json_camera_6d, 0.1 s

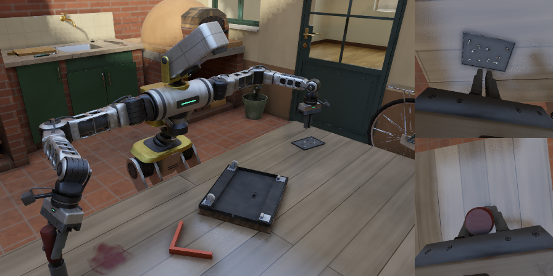R -385 277 814, -29 95 8, -76 -28 58, 35. L 508 -63 1674, -1 90 43, -88 20 -43, 8. Base. Camera 748, 1 -90 -43
{"right": {"position": [-0.385, 0.277, 0.814], "rotation": [-0.578, -0.109, -0.808, -0.763, -0.279, 0.583], "gripper": 0.035}, "left": {"position": [0.508, -0.063, 1.674], "rotation": [0.475, 0.379, -0.794, -0.880, 0.195, -0.433], "gripper": 0.008}, "base": [0.000, 0.000, 0.000]}

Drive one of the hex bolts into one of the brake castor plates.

{"right": {"position": [-0.385, 0.277, 0.814], "rotation": [-0.578, -0.108, -0.809, -0.763, -0.278, 0.583], "gripper": 0.025}, "left": {"position": [0.515, -0.057, 1.666], "rotation": [0.520, 0.368, -0.771, -0.854, 0.215, -0.473], "gripper": 0.009}, "base": [0.000, 0.000, 0.000]}
